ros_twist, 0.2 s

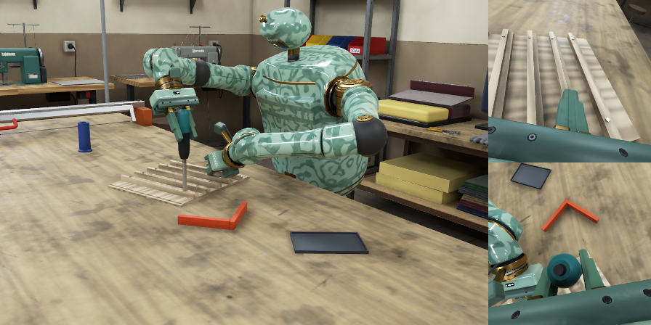R 656 161 172, 0 60 -80, 100 0 0, 29. L 524 68 37, 1 -86 -51, -100 0 -1, 0. Base. Camera 1255 1238 439, -57 -78 -26, -81 58 2

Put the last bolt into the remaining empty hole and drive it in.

right_twist: {linear: {x: 0.000, y: 0.000, z: 0.000}, angular: {x: 0.00, y: 0.00, z: 0.00}}
right_gripper: {position: 0.001}
left_twist: {linear: {x: 0.000, y: 0.000, z: 0.000}, angular: {x: 0.00, y: 0.00, z: 0.00}}
left_gripper: {position: 0.000}
cmd_vel: {linear: {x: 0.000, y: 0.000}, angular: {z: 0.00}}
